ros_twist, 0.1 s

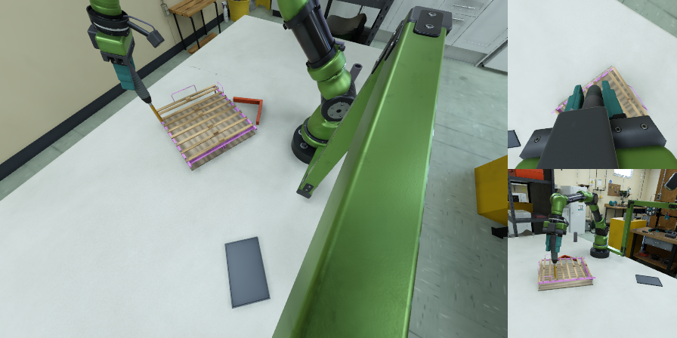R 533 226 230, 25 19 -95, 63 -78 1, 35. Camera 12 444 528, 23 -41 -88, -87 -49 0

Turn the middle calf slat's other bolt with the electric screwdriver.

twist: {linear: {x: -0.024, y: 0.014, z: -0.005}, angular: {x: 0.00, y: 0.00, z: 0.49}}
gripper: {position: 0.000}
